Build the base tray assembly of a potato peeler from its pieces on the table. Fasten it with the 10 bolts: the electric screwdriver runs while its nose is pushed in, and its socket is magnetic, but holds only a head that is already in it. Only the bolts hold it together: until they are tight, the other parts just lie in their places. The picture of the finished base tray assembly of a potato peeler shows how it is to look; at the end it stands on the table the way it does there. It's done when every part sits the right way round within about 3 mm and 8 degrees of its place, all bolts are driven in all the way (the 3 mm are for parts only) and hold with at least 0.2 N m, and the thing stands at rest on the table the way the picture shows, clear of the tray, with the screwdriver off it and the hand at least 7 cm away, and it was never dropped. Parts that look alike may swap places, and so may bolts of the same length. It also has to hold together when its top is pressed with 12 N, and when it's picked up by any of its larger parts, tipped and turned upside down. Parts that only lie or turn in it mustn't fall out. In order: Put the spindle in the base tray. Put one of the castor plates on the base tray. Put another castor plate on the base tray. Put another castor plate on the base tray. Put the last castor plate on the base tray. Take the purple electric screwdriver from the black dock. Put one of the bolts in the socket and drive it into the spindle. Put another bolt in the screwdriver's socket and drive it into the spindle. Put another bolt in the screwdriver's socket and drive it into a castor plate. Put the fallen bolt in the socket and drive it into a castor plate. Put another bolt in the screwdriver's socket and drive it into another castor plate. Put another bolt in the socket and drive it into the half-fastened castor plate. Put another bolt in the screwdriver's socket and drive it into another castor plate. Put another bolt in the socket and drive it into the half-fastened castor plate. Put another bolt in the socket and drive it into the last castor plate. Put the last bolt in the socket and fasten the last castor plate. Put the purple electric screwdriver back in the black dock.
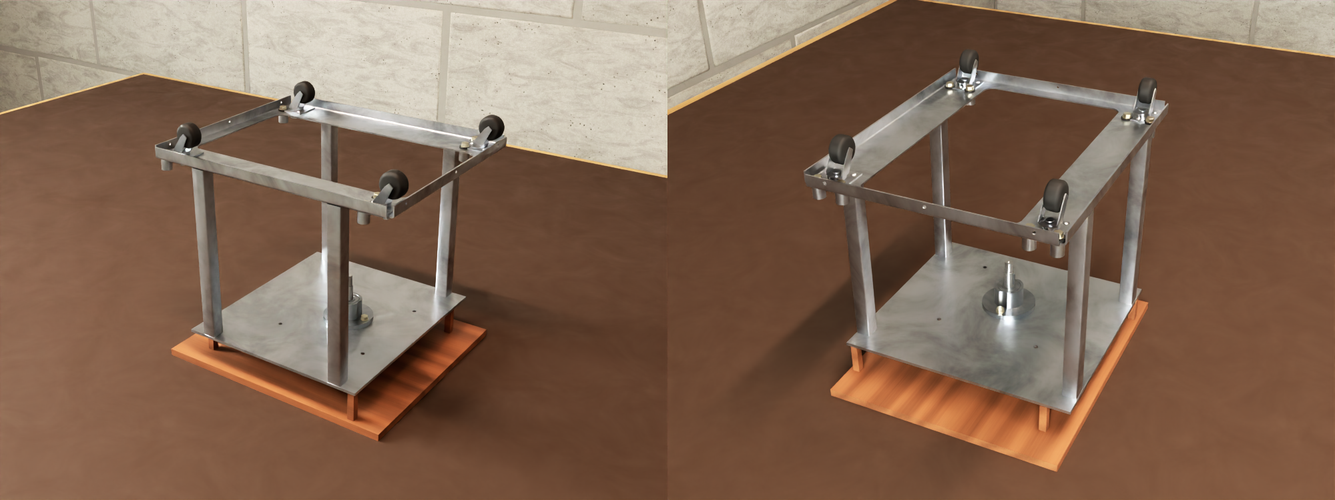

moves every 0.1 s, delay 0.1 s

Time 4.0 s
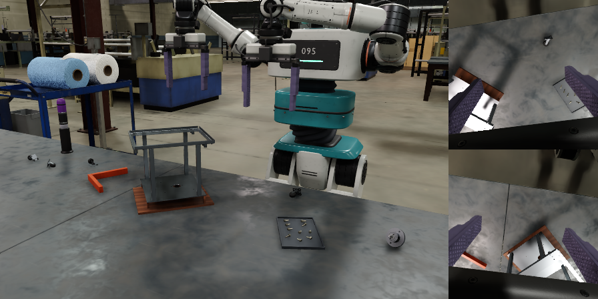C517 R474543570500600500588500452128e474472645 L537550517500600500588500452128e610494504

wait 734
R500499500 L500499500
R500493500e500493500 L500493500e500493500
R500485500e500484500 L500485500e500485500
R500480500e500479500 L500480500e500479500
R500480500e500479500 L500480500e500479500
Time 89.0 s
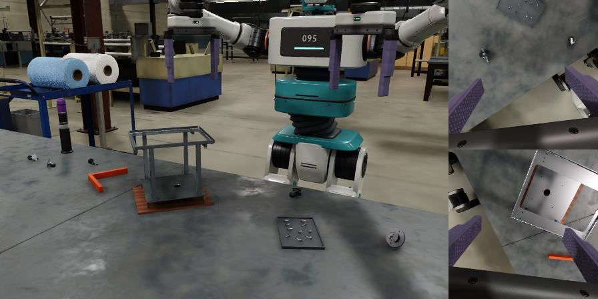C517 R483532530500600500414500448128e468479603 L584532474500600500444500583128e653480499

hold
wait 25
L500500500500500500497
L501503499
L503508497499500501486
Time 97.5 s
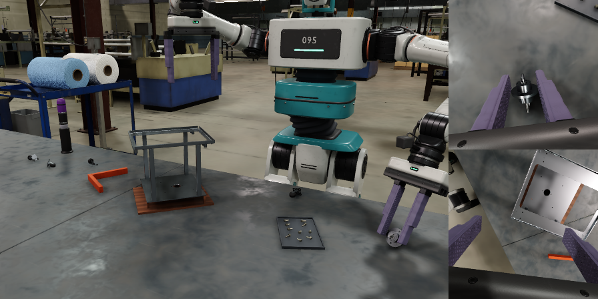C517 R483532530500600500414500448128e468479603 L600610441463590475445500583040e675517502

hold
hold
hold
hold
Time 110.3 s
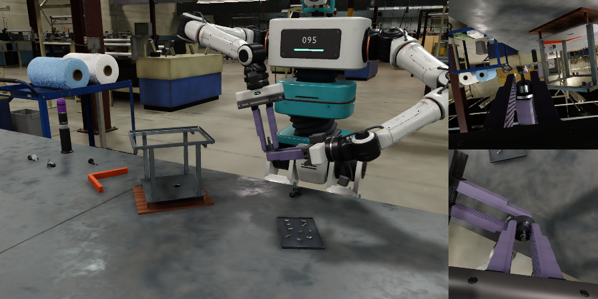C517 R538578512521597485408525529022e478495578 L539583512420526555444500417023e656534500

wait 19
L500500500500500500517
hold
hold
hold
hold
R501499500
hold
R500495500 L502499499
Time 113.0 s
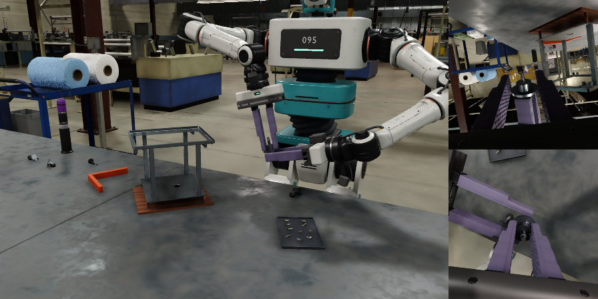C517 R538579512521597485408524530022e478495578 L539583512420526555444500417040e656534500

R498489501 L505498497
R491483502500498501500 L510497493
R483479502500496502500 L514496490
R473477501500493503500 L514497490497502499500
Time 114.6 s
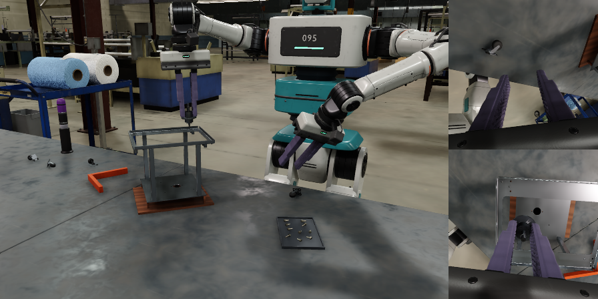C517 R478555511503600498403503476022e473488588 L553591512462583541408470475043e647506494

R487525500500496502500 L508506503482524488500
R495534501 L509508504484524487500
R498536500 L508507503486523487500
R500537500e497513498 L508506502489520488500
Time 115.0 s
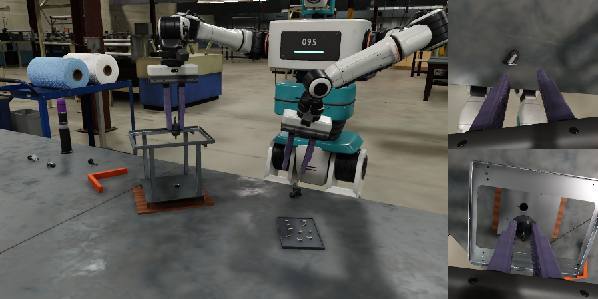C517 R470566511500600500405500470022e472495587 L557595514491596525402487516043e630497495

R500537501 L506504501491516490500
R500537501 L505508502494512493500
R500537502 L503512502496508496500
R500533500 L501512500498504498500
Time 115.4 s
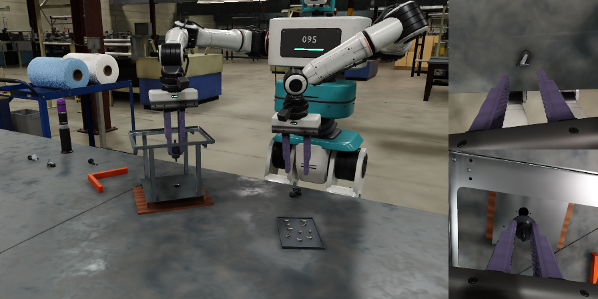C517 R470583512500600500405500470022e471501586 L560598514511599511409506541043e616493499

R500531499 L501510500
R501523499 L500507500
R501514499 L500505500
R500507500 L500503501
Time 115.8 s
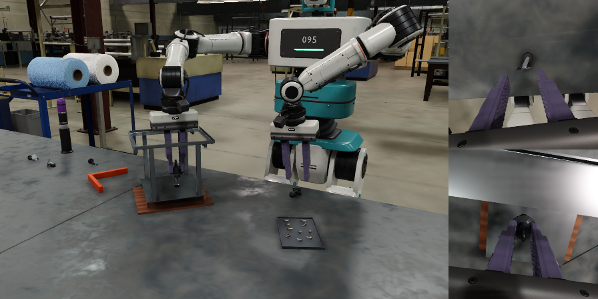C517 R470597512500600500405500470022e472509584 L560602514514599509411508544043e614496499

R500504500 L500502500
L500501500
hold
hold
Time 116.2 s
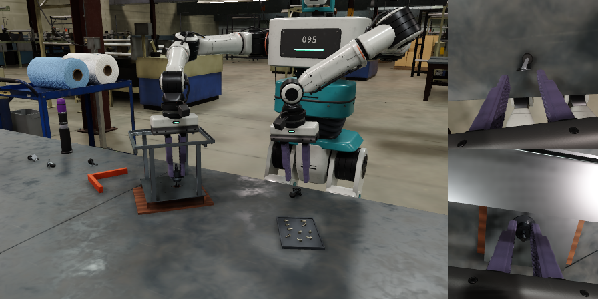C517 R470598511500600500405500470022e472510584 L560603514513599509411508544043e613497499

hold
L500500500
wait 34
R500501500501500499500 L500503500
R500502500501500498500 L500507500
R500503500501500496500 L501512501
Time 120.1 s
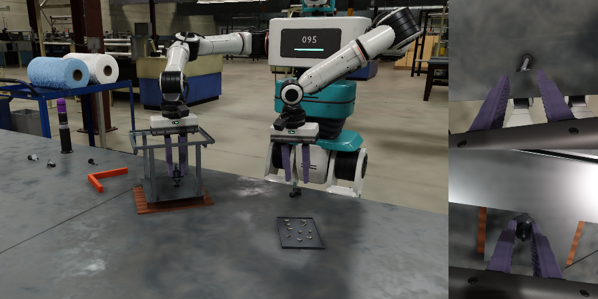C517 R470599512502600501405502470022e473510583 L560605514513599509411508544043e613497499

R499504501501500495500 L503516502500499500500
R499504501502500496500 L503516502
R500504500502500496500 L501513501
R500504499501500497500 L501510501
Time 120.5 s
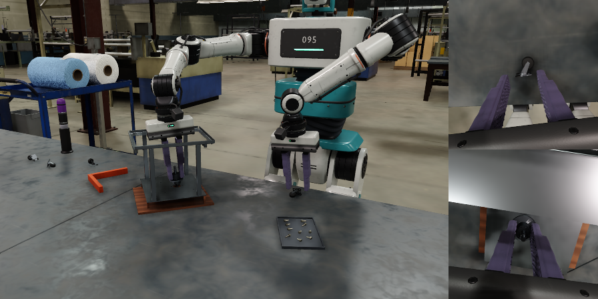C517 R470601512508600503405509470022e474513582 L561611515513599509410508544043e612501499

R500504500 L501508501
R500503500 L501505501
R499503500
R499503499 L500501500
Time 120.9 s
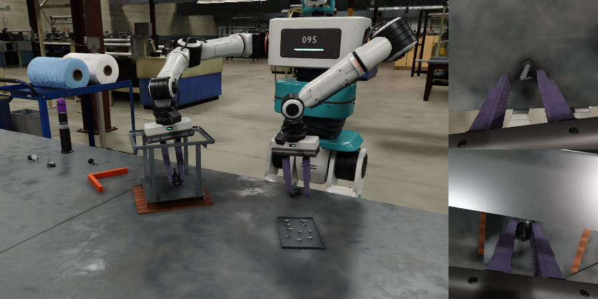C517 R470603512510599504405511470022e475515581 L561614515513599509410508544043e612503499

hold
R500501500
R499501500
hold
hold
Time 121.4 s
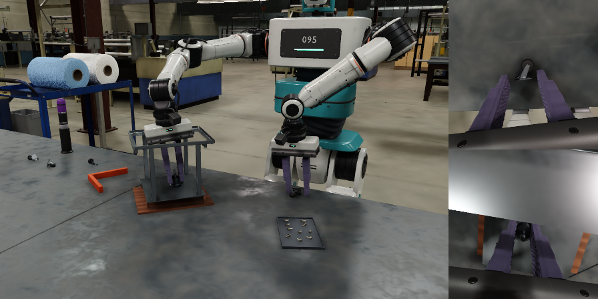C517 R470603512510599504405511470022e475515580 L561614515513599509410508544043e612503499

hold
R499501500499500502500
R499502500499500504500
R499502500498500506500
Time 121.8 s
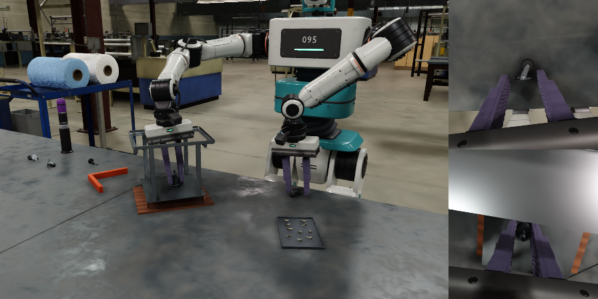C517 R470603512508600503405509470022e475515581 L561614515513599509410508544043e612503499

R499502500498500505500
hold
hold
L500500500500500500460
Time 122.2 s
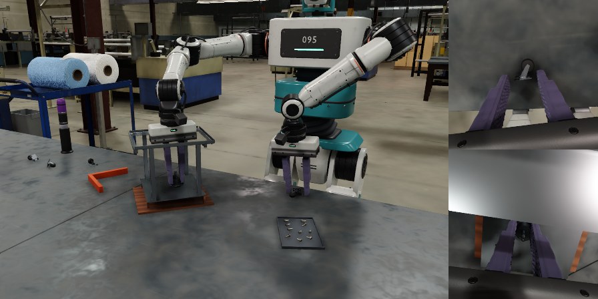C517 R470604512504600501405504470022e474513582 L561614515513599509410508544043e612503499

R498500500500500501500 L500500500500500500460
L500500500500500500460
L500500500500500500465
hold
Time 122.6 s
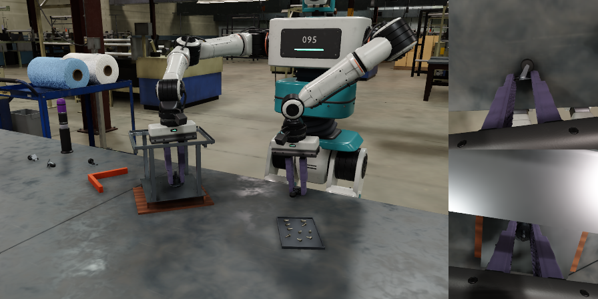C517 R470604512503600501405504470022e474513582 L561614515513599509410508544025e612503499

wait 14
R499501500500500502500
R499501500500500504500
R499502501501498504500
R499502501501495503500
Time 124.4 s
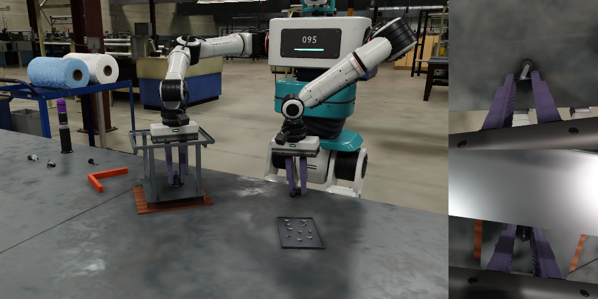C517 R470604512500600501405500469022e474513582 L561614515513599509410508544025e612503499

R499503501501493502500
R499503501501492501500
R499501501501494500500
R499500500
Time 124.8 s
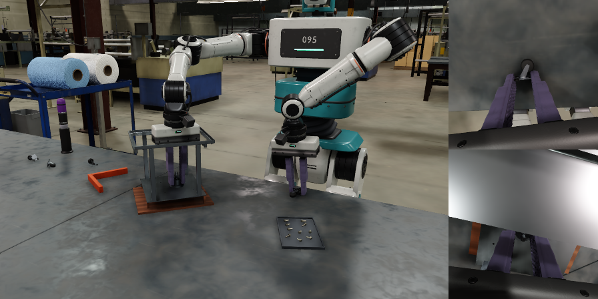C517 R470605512498600502409499459022e474513581 L561614515513599509410508544025e612503499

R499500500500503500500
R499500499500510501500
R500500498500515501500
R500499498500516501500
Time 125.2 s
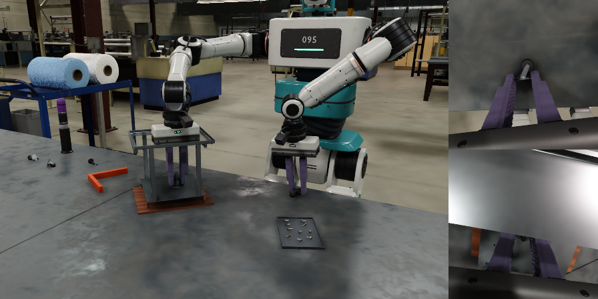C517 R470605512498600503405499468022e475513581 L561614516513599509410508544025e612503499

R500499497499512500500
R500500497498506500500
R500500498498498500500
R500501498498490500500
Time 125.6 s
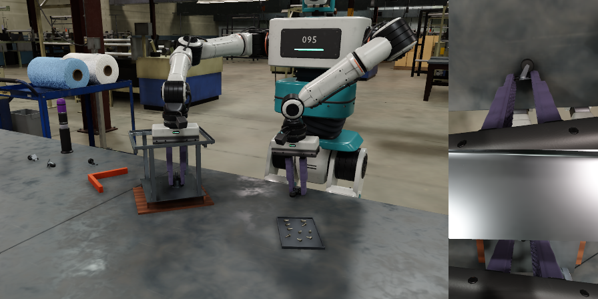C517 R470605512498600503402499481022e475513581 L561614516513599509410508544025e612503499

R500501499498489499500
R499501499498494499500
R499502500498498500500
R499502500
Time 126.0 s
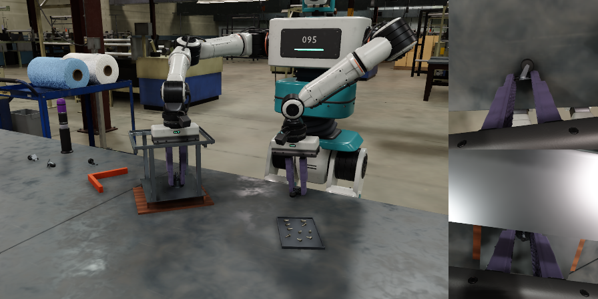C517 R470605512499600501405499470022e474513582 L561614515513599509410508544025e612503499

R499502500
R499503500
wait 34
R499503500500500500515
R499503500500500500510
hold
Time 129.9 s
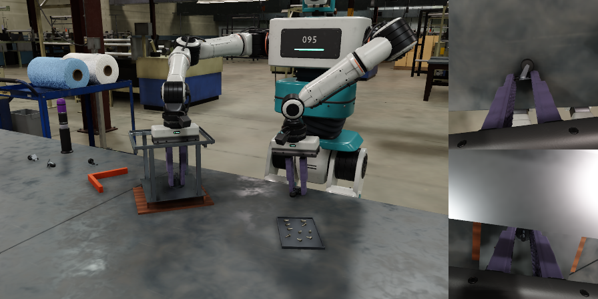C517 R470606512499600500405499469022e473514583 L561614515513599509410508544025e612503499

hold
R500502500
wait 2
R501496500 L500497499
R500489500e499490501 L500492499
